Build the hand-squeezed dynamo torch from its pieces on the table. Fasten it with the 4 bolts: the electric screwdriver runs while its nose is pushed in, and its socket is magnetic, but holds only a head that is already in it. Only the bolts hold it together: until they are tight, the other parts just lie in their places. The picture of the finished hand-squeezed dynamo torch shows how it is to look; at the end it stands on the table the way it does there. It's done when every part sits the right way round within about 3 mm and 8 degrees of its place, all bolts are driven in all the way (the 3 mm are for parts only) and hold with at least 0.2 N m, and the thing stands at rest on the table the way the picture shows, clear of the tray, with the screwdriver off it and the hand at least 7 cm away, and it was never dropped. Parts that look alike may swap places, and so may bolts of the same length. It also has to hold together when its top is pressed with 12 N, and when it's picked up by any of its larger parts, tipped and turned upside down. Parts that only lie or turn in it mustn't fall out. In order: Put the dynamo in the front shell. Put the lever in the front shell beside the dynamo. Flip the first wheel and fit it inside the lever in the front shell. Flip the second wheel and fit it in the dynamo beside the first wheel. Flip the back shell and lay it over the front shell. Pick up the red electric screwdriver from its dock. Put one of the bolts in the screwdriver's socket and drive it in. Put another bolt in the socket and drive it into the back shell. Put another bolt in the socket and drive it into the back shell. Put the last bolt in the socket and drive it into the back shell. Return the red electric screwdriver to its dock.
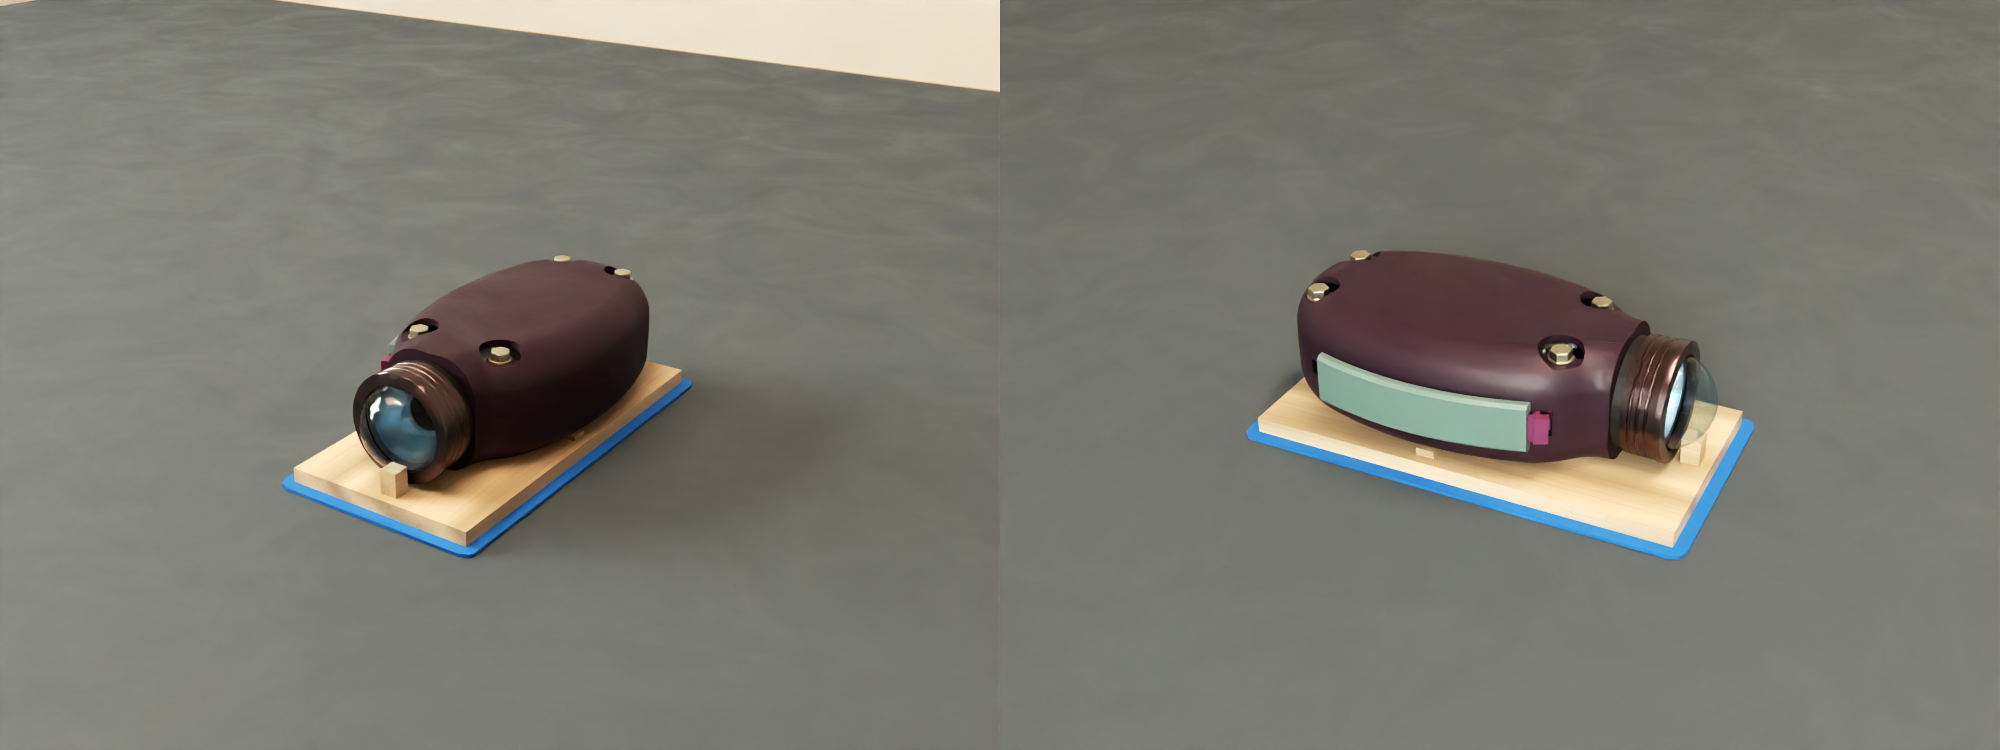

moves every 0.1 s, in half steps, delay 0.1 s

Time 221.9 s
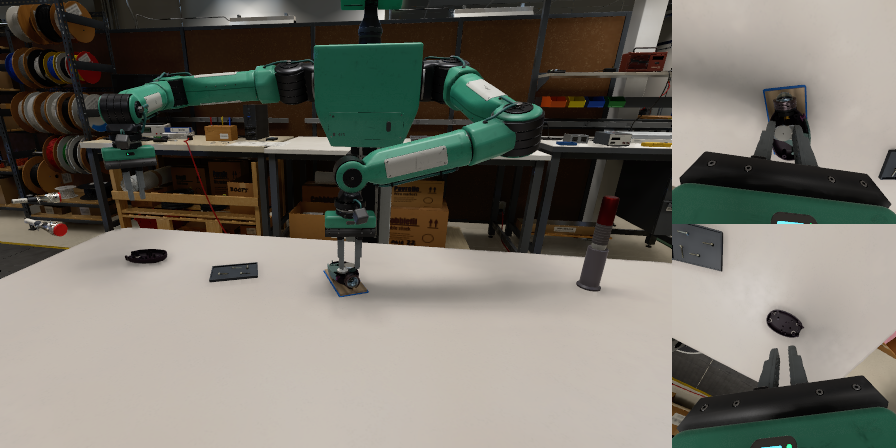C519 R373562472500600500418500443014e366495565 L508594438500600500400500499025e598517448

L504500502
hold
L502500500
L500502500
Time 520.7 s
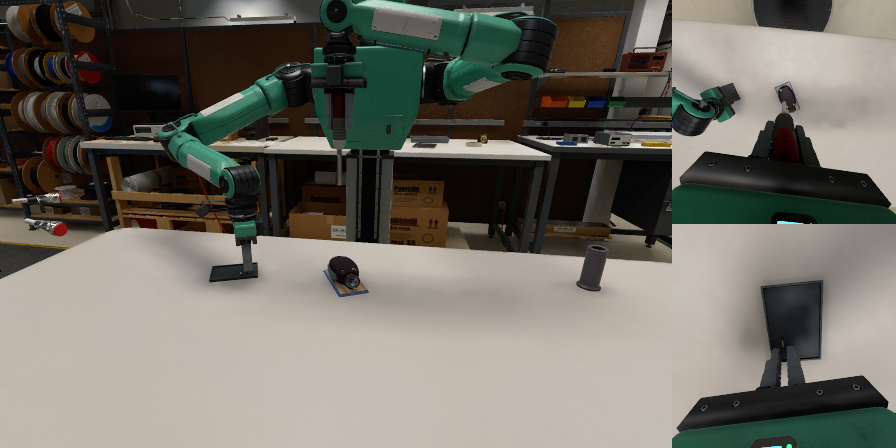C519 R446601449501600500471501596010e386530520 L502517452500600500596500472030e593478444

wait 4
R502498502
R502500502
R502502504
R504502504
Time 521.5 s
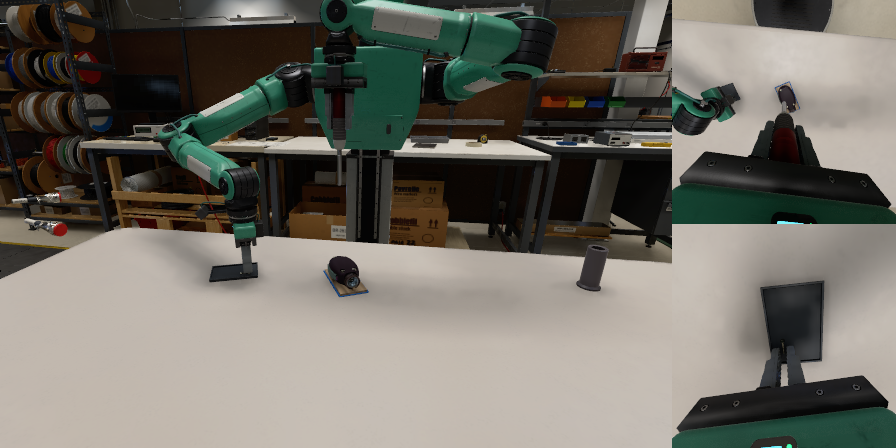C519 R446602449501600499471501596010e387530520 L502517452500600500596500472030e593478444

hold
R502500502
R500502500
R500502502
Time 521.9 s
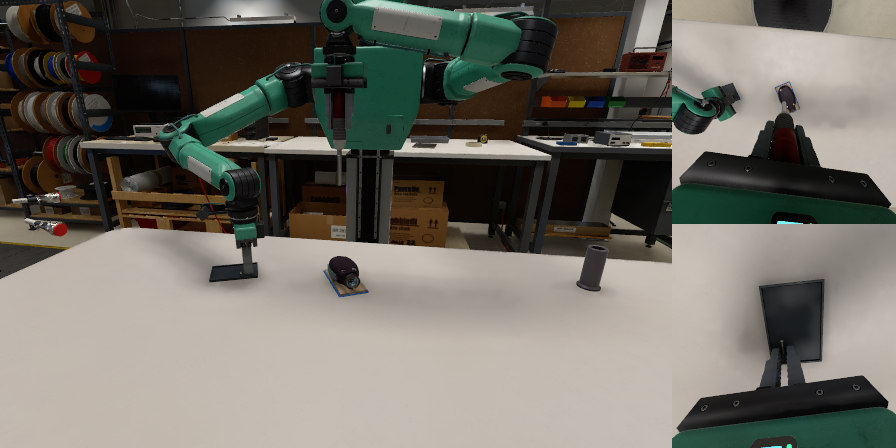C519 R446603450501600499471501596010e387531520 L502517452500600500596500472030e593478444

R502502502
hold
R502500502
R500500502
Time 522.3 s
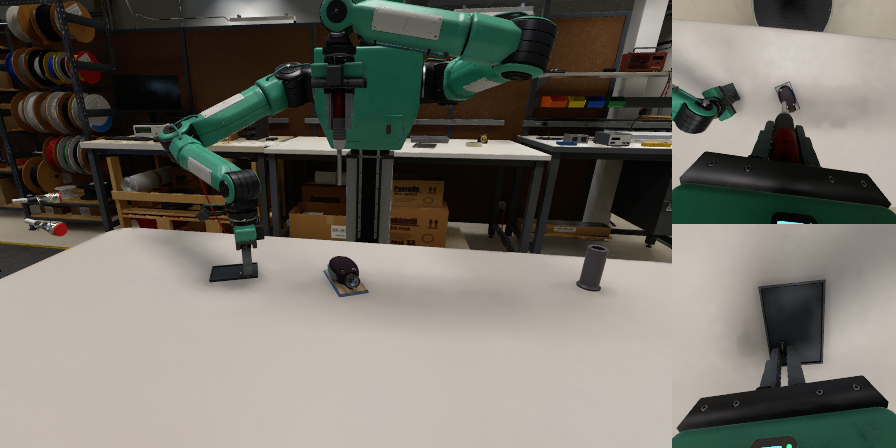C519 R446603449501600500471501596010e387531520 L502517452500600500596500472030e593478444

R500502502
hold
R502500500
R502500500
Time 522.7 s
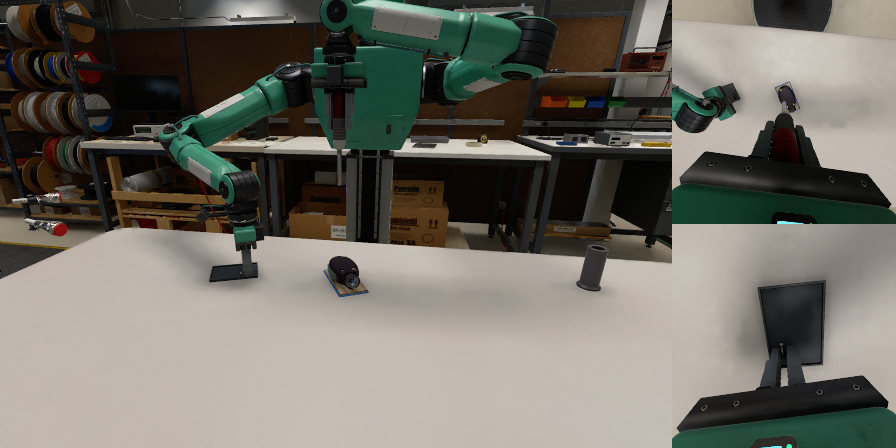C519 R446604449501600500471501596010e387531520 L502517452500600500596500472030e593478444

R502498502
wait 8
R502498500
R502498500500500502490
hold
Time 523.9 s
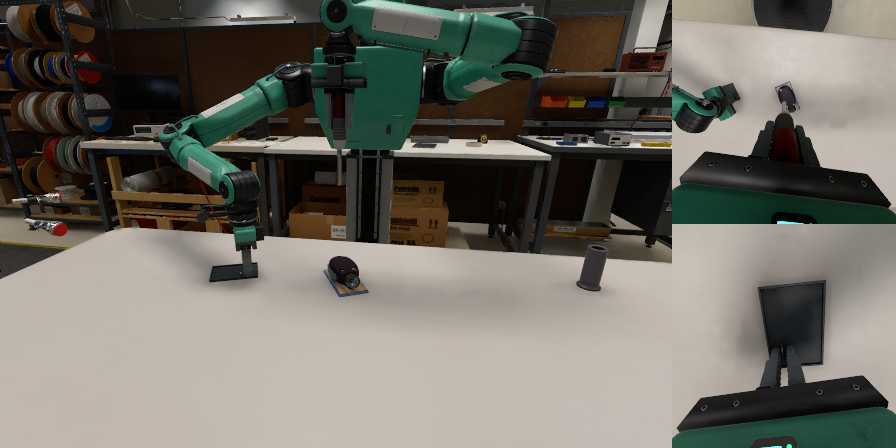C519 R446604449501600500471501596010e387531520 L502517452500600500596500472030e593478444

R502498502500500500500
hold
hold
hold
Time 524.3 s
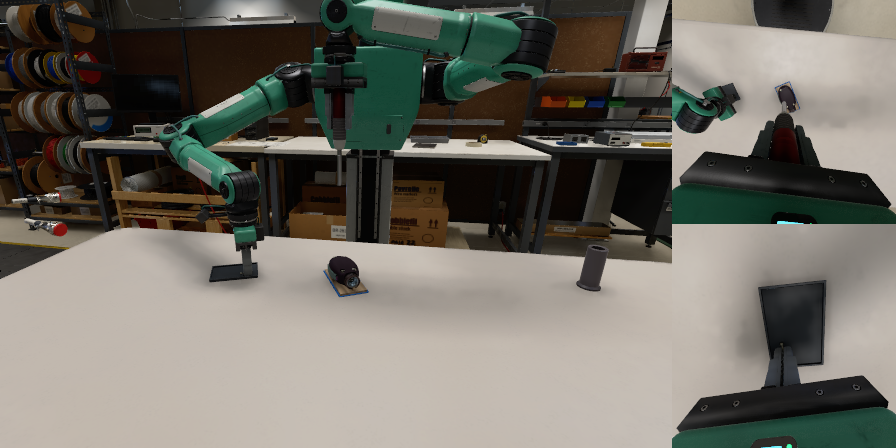C519 R446604449500600500471500596002e387531520 L502517452500600500596500472030e593478444

hold
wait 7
R502486502
R502472500500498500500
R504456500497484492500
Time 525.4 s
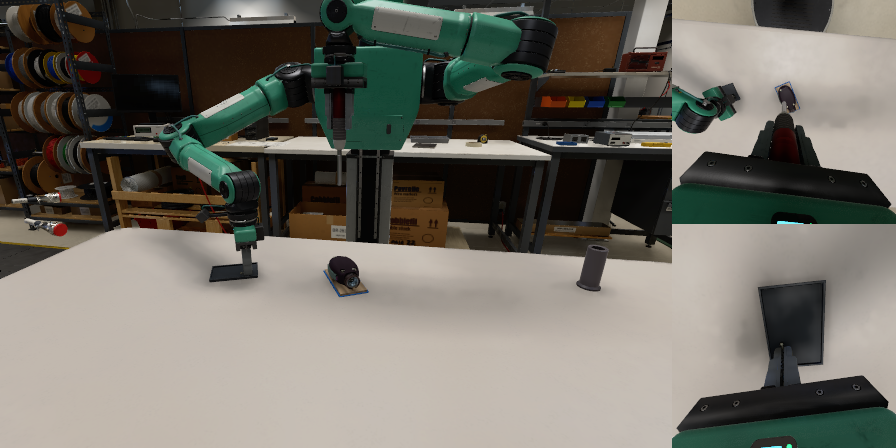C519 R446603449500600500471500596002e387531520 L502517452500600500596500472030e593478444

R508448501495466482500
R514446503490452475500
R522450503486442469500
R526452502482440469500
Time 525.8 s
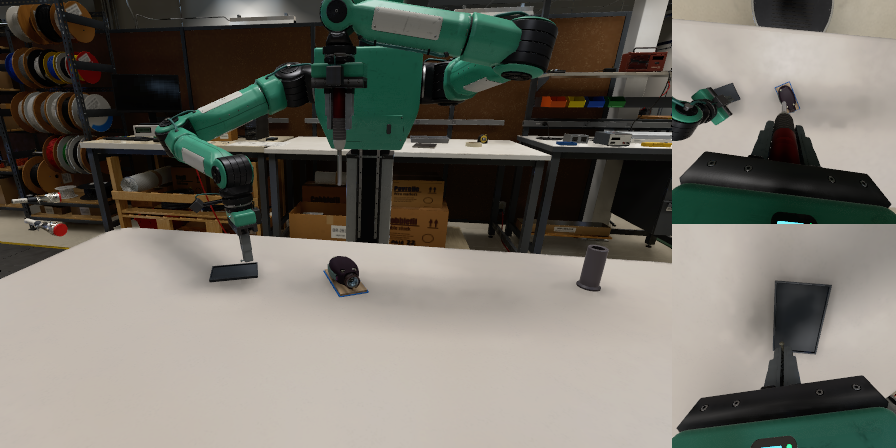C519 R447594449512599497451508587002e383527523 L502517452500600500596500472030e593478444

R530454506478440469500
R535456508474440470500
R537460508470440470500
R541464507468442470500
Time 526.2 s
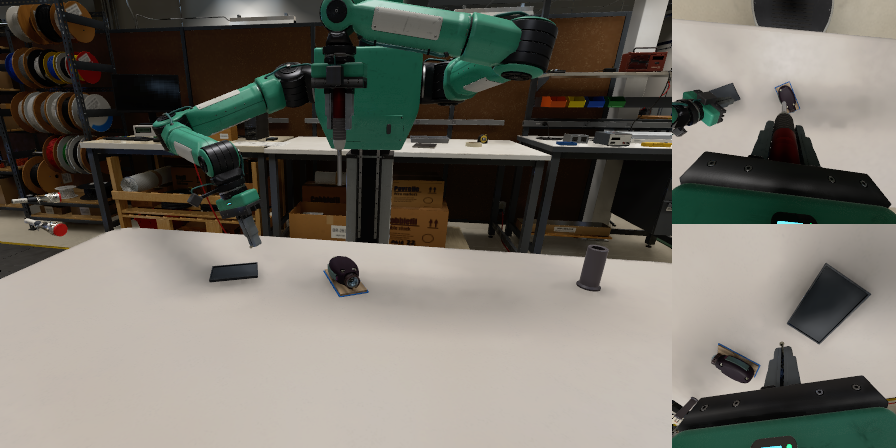C519 R453584450536593493423534555002e379524529 L502517452500600500596500472030e593478444

R543466507464444470500
R547468509458446471500
R549470509454448473500
R551470509452452473500
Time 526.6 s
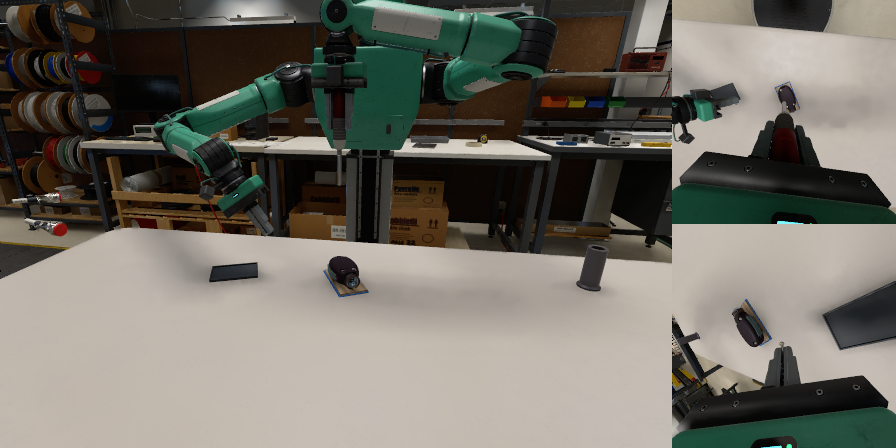C519 R462577451558581489420559509002e378526534 L502517452500600500596500472030e593478444

R551470507450456473500
R551472507448458473500
R551472507444460475500
R551472507442464476500
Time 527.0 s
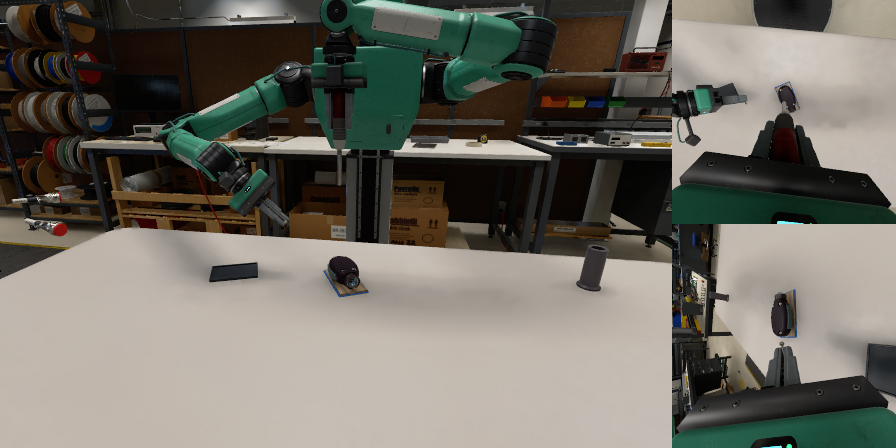C519 R471572453575565486435568466002e379531538 L502517452500600500596500472030e593478444

R553474507438466474500
R550474505436470474500
R548472503436476476500
R546474503436480478500
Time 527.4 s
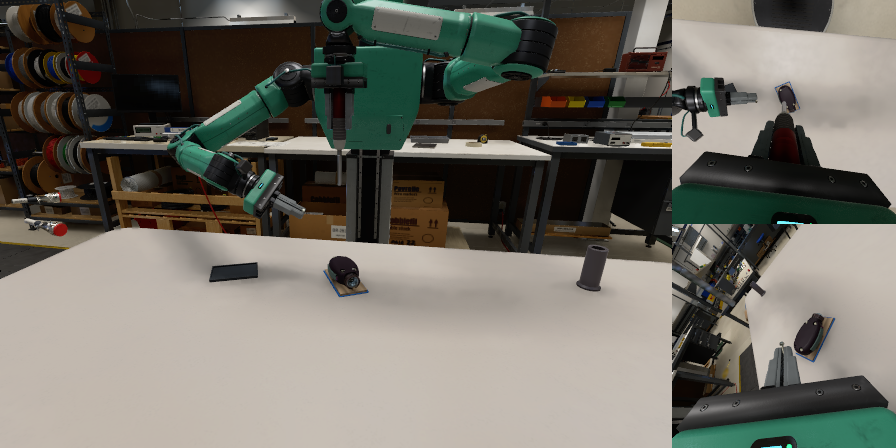C519 R482566454590541484464550421002e383541541 L502517452500600500596500472030e593478444

R544476501436484478500
R544478499443488480500
R548480497451492483500
R550482497467494488500
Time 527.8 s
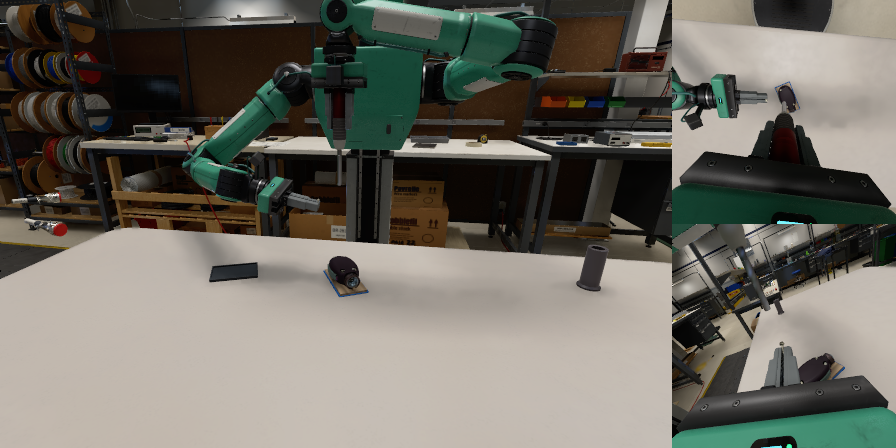C519 R491561454597518482480514403002e392554544 L502517452500600500596500472030e593478444

R548484497486498495500
R542486495
R532490496
R520494499
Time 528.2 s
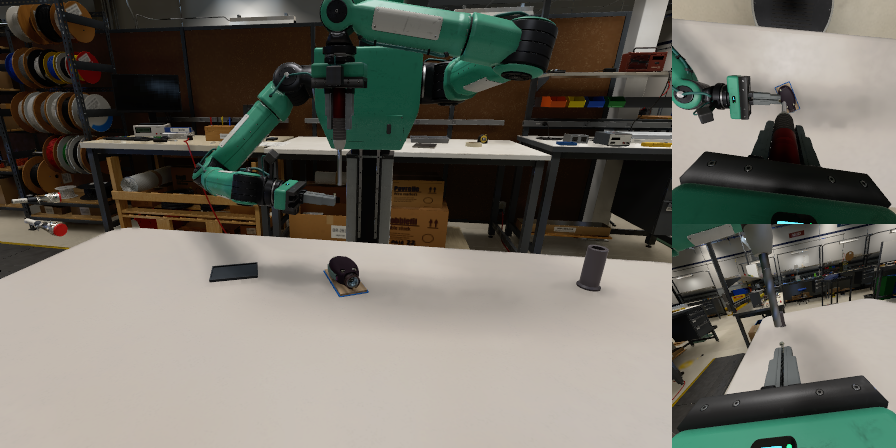C519 R501558452598510482482500402002e399560542 L502517452500600500596500472030e593478444

hold
R502498502498500500500
hold
hold
